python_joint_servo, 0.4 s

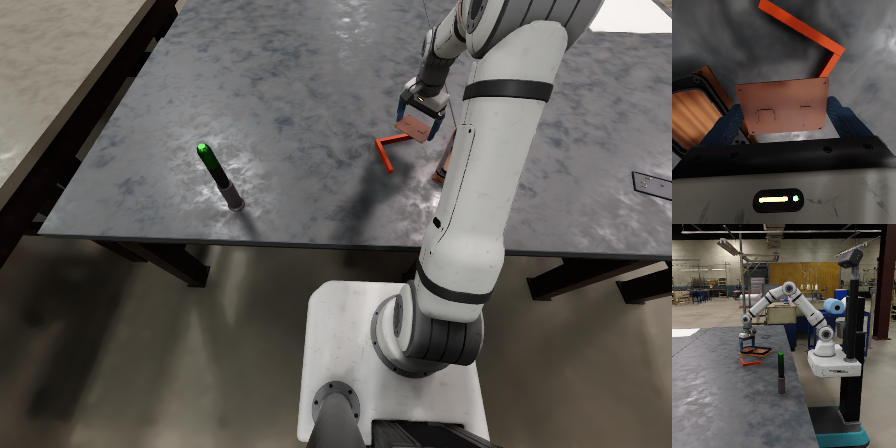R joints 6 33 96 0 49 36, 626 -55 101, 2 -1 -100, 66 75 1, 102. Torso joints 405. Base. Camera -11 153 658, 48 2 -88, 4 -100 0
arm.servo_j([0.097, 0.581, 1.675, -0.008, 0.856, 0.626])
arm.gripper.move(0.102)
torso.move(0.405)
base.move(0.000, 0.000, 0.000)

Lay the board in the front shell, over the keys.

arm.servo_j([0.264, 0.638, 1.571, -0.010, 0.899, 0.281])
arm.gripper.move(0.096)
